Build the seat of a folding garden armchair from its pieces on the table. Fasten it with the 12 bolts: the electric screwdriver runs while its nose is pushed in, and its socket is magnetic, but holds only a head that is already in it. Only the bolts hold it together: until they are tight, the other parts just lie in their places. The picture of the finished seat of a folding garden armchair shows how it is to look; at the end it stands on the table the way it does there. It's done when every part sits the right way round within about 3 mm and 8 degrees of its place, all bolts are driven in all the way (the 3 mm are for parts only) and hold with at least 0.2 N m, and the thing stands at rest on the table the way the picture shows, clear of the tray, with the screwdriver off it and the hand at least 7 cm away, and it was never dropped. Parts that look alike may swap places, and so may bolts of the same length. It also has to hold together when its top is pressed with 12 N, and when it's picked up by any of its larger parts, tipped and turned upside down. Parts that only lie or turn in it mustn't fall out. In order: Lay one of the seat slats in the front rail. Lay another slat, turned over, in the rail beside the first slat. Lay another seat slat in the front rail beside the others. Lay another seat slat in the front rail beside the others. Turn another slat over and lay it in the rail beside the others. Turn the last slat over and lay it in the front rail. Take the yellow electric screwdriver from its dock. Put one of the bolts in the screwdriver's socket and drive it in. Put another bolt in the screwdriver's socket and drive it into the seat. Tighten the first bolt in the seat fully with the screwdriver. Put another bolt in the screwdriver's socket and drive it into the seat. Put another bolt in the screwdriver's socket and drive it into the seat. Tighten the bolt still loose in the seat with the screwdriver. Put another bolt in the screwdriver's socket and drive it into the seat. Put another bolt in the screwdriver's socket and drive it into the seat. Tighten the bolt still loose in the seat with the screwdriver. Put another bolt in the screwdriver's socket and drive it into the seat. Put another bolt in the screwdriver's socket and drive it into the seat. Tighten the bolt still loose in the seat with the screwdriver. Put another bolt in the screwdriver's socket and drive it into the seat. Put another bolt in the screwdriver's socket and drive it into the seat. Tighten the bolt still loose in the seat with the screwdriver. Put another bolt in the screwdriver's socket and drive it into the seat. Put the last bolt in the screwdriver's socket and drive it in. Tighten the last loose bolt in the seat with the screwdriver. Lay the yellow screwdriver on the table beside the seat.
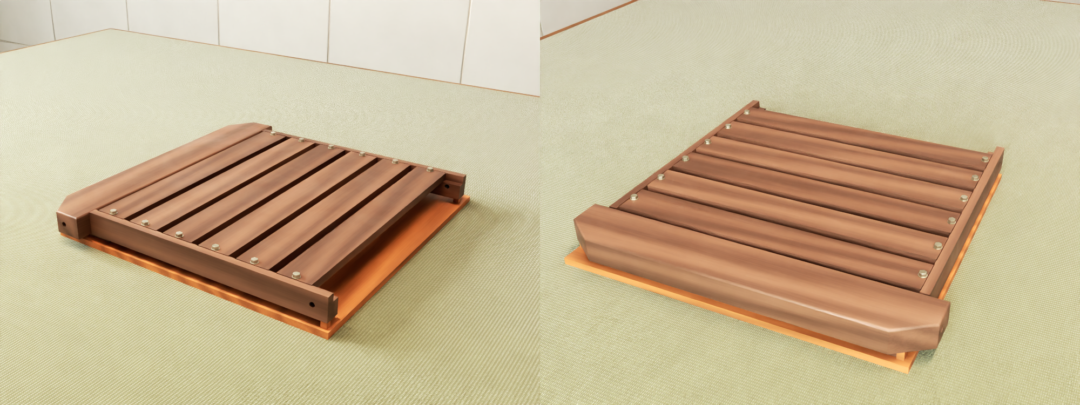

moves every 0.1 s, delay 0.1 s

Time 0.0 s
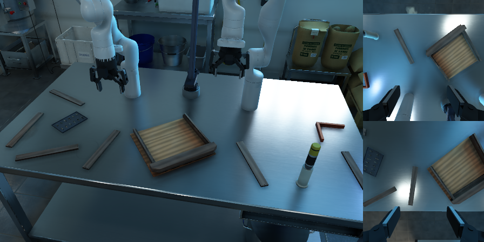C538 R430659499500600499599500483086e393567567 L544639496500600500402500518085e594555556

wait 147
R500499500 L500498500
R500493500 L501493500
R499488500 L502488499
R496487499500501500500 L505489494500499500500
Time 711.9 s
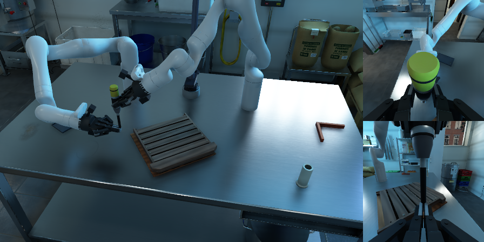C538 R433698489598513482482499402002e335641563 L436664489419558508510501599031e550575527

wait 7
L500500500
hold
hold
hold
R500500500500500500514
R500500500500500500505
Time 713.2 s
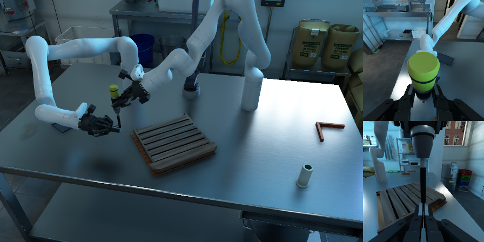C538 R433699489598513482482499402002e335641563 L436664489419558508510501599031e550575527

hold
hold
hold
hold
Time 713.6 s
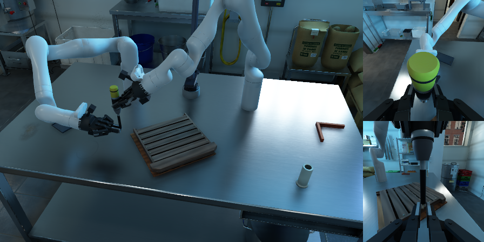C538 R433698489598513482482499402011e335641563 L436665489419559508510500599031e549575527

hold
hold
hold
R500500500 L500496500
L500493500
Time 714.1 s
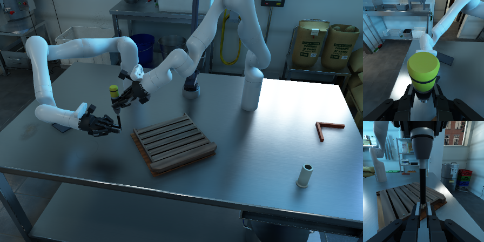C538 R433698489598513482482499402011e335641563 L436665489419558508510500599031e549575527

L500490500
R499500500 L501488500
R497500501 L500487500
R494499501 L499485500
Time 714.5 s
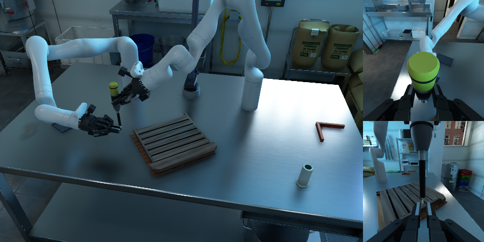C538 R433698489598513482482499402011e335641563 L436660489419558508510500599031e550574529

R489497502 L500484501
R485494503 L503485503
R482492504503501501500 L507495513
R482492505508501501500 L512510524
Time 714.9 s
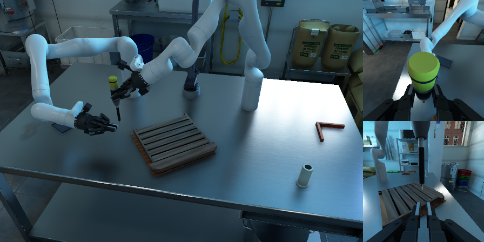C538 R427696490597513482482501402011e334638566 L437655491419558508510500599031e552571532

R482493505513502502500 L516523532
R484495506516502503500 L519526532
R488496506515502503500 L519528530
R490499506514502503500 L517527527
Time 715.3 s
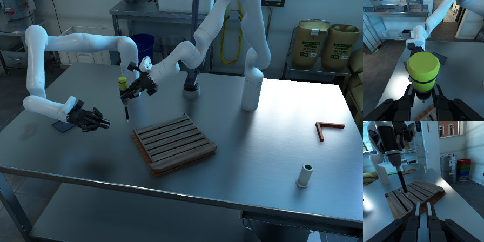C538 R420694493596521482478520405011e336628568 L444666504419558508510501599031e557568533

R490500506515503503500 L514528522
R489499507516504504500e511473500 L510530515
R490501510517504504504 L505531509
R490500510517505504500 L502524504
